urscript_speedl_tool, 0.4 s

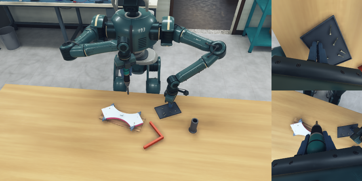R -86 858 967, 0 100 1, 93 -1 37, 36. L 185 1108 938, 0 100 0, -46 0 -89, 4. Base. Camera 1123, -3 72 70, 100 4 0

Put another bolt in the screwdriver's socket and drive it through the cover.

speedl(in_tool([0.000, 0.000, 0.000, 0.00, 0.00, 0.00]), a=5) # right
rq_move(194) # right
speedl(in_tool([0.000, 0.000, 0.000, 0.00, 0.00, 0.00]), a=5) # left
rq_move(255) # left
set_base([0.000, 0.000, 0.000])
